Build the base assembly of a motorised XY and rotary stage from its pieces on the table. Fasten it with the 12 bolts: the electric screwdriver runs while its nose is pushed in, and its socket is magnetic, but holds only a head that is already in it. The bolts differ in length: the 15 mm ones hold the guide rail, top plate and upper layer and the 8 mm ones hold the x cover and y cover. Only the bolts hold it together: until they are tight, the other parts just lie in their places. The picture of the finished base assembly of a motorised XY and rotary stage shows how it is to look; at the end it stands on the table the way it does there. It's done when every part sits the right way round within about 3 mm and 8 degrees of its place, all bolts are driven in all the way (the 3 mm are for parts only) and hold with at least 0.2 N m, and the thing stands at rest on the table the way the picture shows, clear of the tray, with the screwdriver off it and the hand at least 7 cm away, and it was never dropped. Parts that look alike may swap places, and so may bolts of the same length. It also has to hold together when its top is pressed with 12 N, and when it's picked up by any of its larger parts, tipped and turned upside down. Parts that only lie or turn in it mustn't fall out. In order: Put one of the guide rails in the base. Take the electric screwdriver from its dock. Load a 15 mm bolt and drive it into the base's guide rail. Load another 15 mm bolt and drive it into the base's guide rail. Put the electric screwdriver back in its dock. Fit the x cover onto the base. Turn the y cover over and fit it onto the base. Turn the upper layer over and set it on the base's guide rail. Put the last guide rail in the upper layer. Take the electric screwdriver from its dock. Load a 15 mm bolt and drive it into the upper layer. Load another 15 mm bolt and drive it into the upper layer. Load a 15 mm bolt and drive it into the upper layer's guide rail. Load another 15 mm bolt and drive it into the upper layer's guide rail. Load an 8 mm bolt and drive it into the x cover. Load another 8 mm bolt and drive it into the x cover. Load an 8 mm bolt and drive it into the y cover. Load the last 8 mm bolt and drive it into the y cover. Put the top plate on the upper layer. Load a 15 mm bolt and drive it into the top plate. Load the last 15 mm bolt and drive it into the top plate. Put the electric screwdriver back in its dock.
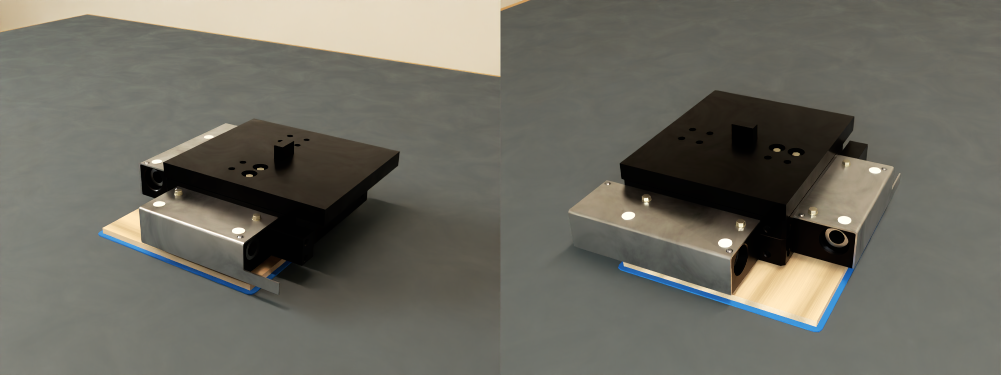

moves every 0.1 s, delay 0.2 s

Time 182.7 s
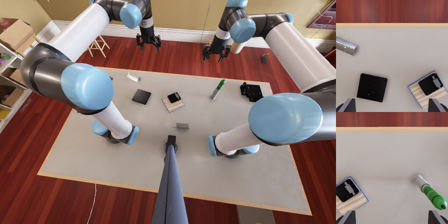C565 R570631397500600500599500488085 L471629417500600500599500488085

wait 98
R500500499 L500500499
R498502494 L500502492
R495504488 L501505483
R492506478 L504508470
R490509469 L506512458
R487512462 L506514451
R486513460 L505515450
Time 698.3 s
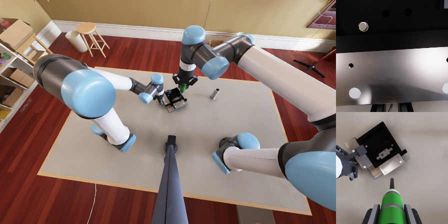C565 R523635350500600502599500488031 L484709366500600500539500408015

hold
hold
hold
L500501500500500500496
hold
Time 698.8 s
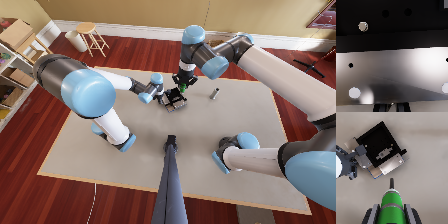C565 R523635350500600502599500488031 L484709366500600500539500408010

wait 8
L499501500
L497501499
L493501497
L489501495
L488501494
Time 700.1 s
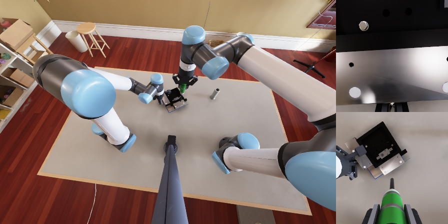C565 R523635350500600502599500488031 L483709366500600500539500408006

L487501494
L487501494
L487501495
L487501495
L487501495
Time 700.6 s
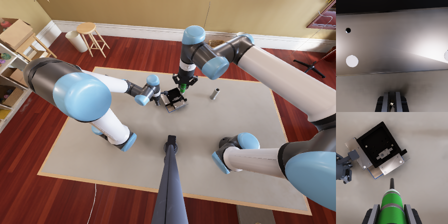C565 R523635350500600502599500488031 L477709363501600500539500408006

L489501496
L492501498500500500522
L496501499
L498501498
hold
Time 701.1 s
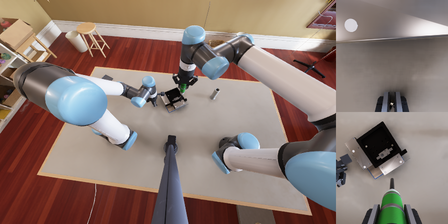C565 R523635350500600502599500488031 L471709361501600501539500408011

hold
L500499500
L500497500
L500490501
L500482501
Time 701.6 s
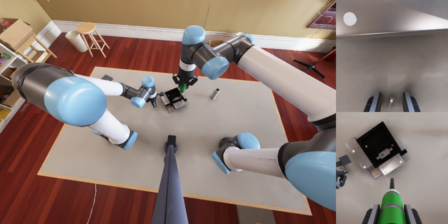C565 R523635350500600502599500488031 L471709360501600500539500408028

L500475500
L500471500
L500476500
L500484500
L500493500
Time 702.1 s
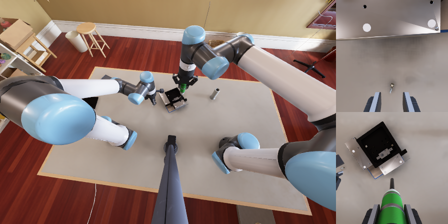C565 R523635350500600502599500488031 L471698361501600501539500408028

hold
L500500500
hold
hold
hold
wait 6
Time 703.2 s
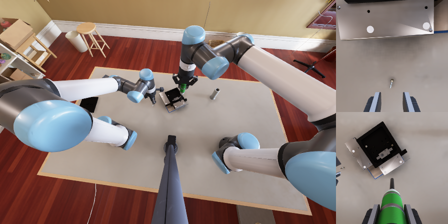C565 R523635350500600502599500488031 L471695361501600500539500408028

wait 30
L500500500500499500481
L500501500500495500500
L499502500500488501500
L498503500500477501500
L498503500500468500500
L498504500500464500500
L498504500500462500500
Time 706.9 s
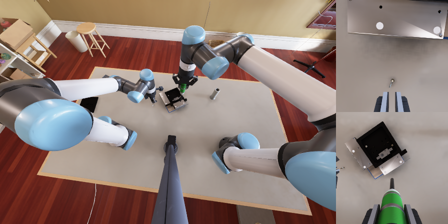C565 R523635350500600502599500488031 L470696361500600500556500417008

L498504500500461500500
L499504500500461500500
L499504500500461500500
L498504500500461500500
L498504499500461500500
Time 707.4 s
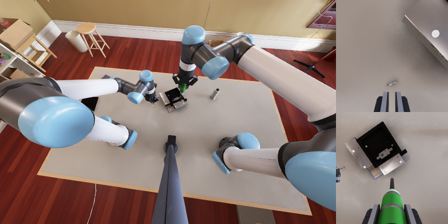C565 R523635350500600502599500488031 L469698361500600500597500474008

L499503499500461500500
L499503500500461500500
L498504500500460500500
L498504499500462500500
L498503500500461500500
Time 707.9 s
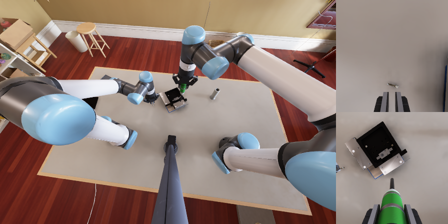C565 R523635350500600502599500488031 L469700360500600500588500547008

L498503500500461500500
L499504500500461500500
L499504500501462500500
L498504500501464500500
L499503499500471500500
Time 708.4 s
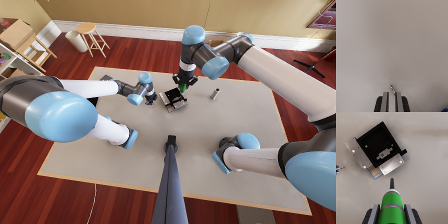C565 R523635350500600502599500488031 L468702360501600500534500594008

L500502500500481500500
L500501500500491500500
hold
hold
L500499500500500500500
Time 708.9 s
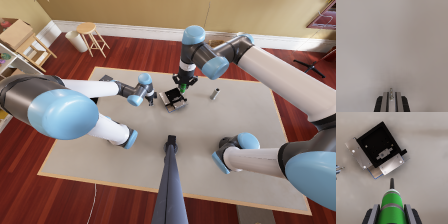C565 R523635350500600502599500488031 L467703360501600500489500599008

hold
L500500500
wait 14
L500500500500499500500
L500503500500496500500
L500506499500493500500
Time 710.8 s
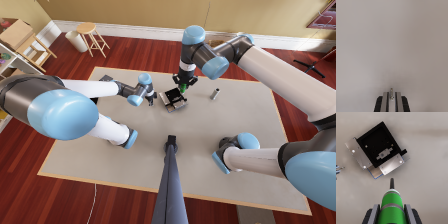C565 R523635350500600502599500488031 L467703360501600500489500599008

L500509499500490500500
L501510499501489500500
L501510499500492500500
L500509499
L500506500500499500500
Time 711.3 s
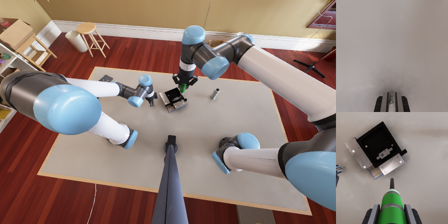C565 R523635350500600502599500488031 L467707360501600500475500597008

L500504500
hold
hold
hold
hold
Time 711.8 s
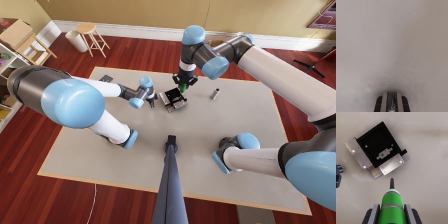C565 R523635350500600502599500488031 L467709360500600500471500596008

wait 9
L500501500500500500497
hold
hold
hold
hold
hold
hold
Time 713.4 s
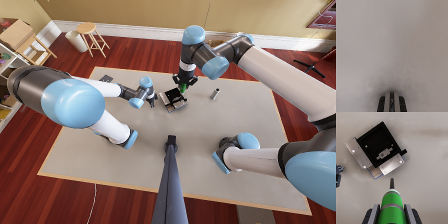C565 R523635350500600502599500488031 L467709360500600500471500596002

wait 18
R499499500 L500499500
R495500500 L500497500
R490500501 L500491500
R484500502 L501483500
R478500502 L501477500499502500500
R473501503 L500474500496505499500
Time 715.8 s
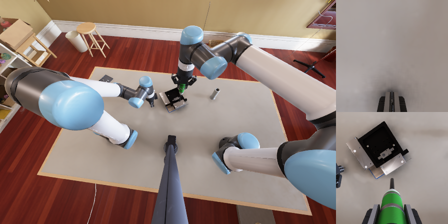C565 R521636350500600502599500488031 L467708360501600500471500596002

R470501504 L500478500490510498500
R469501505 L500486499482516495500
R469501505 L499493499477520491500
R469502504 L500497500475522486500
R469502504 L500498500476521482500
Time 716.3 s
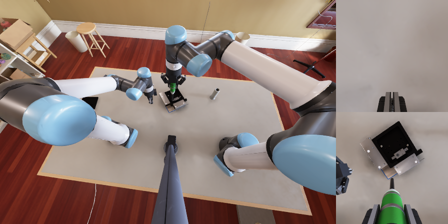C565 R506636352501600502599499488031 L468697359503599486486514598002

R469501504 L500498499478518478500
R468500505 L501498499480515474500
R467500504 L501498500482512471500
R469501504 L501498500485509468500
R472501504 L501498501488505466500
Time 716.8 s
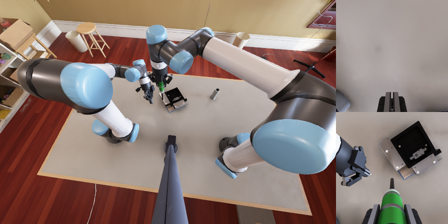C565 R489637355501600502599500488031 L468695359523580445533547582002

R478503503 L501498502491501466500
R483505502 L501498502494498465500
R488506501 L501497501497494465500
R493508501 L501497501499491467500
R497507500 L502496501501490472500
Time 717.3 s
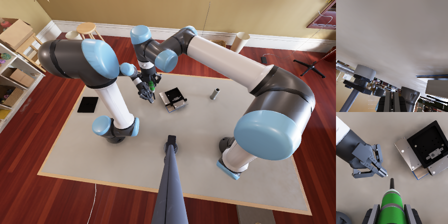C565 R475639356501600502599500488031 L468694359556544430565529570002

R500506500 L505496499501491480500
R500504500 L506496497501494488500
R500503500 L505497496
R500502500 L504498497
L502499499
